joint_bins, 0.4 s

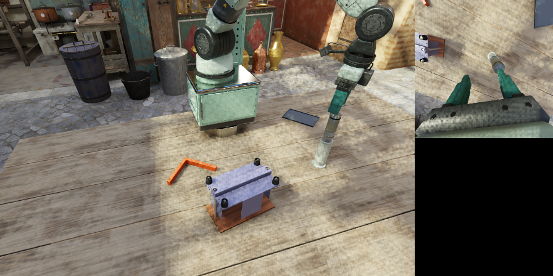R joints -25 30 12 102 -8 53 4, 385 229 272, -6 -5 -100, -59 81 0, 61. Camera 873 -291 618, -77 20 -60, 27 96 -3

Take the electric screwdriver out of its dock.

115 126 131 142 123 104 139 167
